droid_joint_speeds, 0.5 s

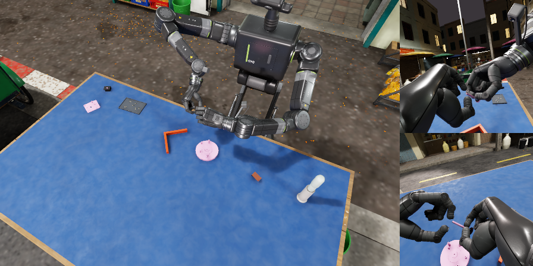R joints -52 125 46 131 27 -51 154, 503 -163 230, 41 60 -69, 85 -52 5, 0, tips 18 38 106, 19 51 108, 7 44 66, -10 42 59, -21 41 54. L joints 61 11 -49 75 117 -47 -35, 508 -142 253, -25 -79 -56, -39 61 -69, 5, tips 18 -32 106, 18 -62 108, 7 -44 74, -10 -40 66, -21 -39 60. Torso joints 252. Base. Camera 1137 177 1065, -52 -27 -81, -44 90 -1

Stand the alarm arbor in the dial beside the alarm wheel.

[0.00, 0.00, 0.00, 0.00, 0.00, 0.00, 0.00, 1.00, 0.000, 0.000, 0.000, 0.000, 0.000, 0.000, 0.000, 0.000, 0.000, 0.000, 0.000, 0.000, 0.000, 0.000, 0.000, 0.07, -0.11, -0.02, -0.21, 0.05, -0.16, -0.04, 0.94, 0.000, 0.000, 0.000, 0.000, 0.000, 0.000, 0.000, 0.000, 0.000, 0.000, 0.000, 0.000, 0.000, 0.000, 0.000, 0.000, 0.000, 0.000, 0.000]
